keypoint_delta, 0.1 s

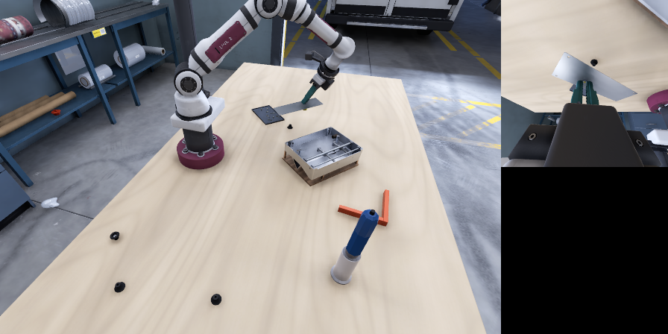R 215 454 911, -30 89 35, -66 7 -75, 6. Camera 591, 0 66 75, 100 0 0

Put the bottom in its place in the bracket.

R523496449484501487494499494
